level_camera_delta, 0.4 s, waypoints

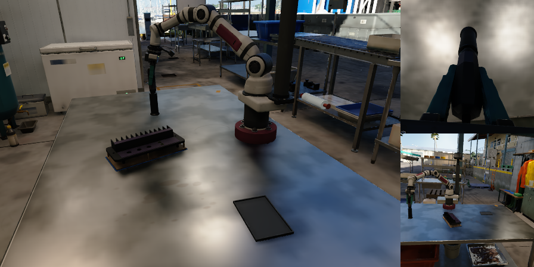R -249 311 1371, -20 98 0, 2 0 -100, 33. Camera 480, -1 40 92, 100 2 0

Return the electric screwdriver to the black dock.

R500501500500500500519
